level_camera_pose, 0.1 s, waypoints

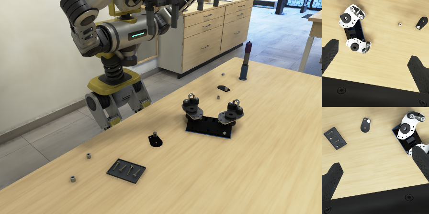R 8 196 844, 0 100 1, 64 0 77, 110. L 188 158 1051, -1 100 0, 64 0 77, 110. Base. Camera 638, 0 51 86, 100 0 0
R502549461500600501564500577110 L547540513499600500564500577110 B500500500

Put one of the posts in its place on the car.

R501549462500600500564500577110 L546539513500600500564500577110 B498500500
